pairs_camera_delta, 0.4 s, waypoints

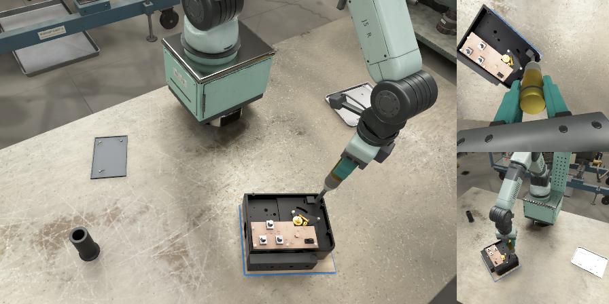R 251 29 728, -12 52 84, 59 -65 49, 33. Camera 829, 8 -60 -80

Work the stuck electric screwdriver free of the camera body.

position x=+0 y=+0 z=+0 rotation rx=-0.2 ry=+0.3 rz=-0.2 grip=-32
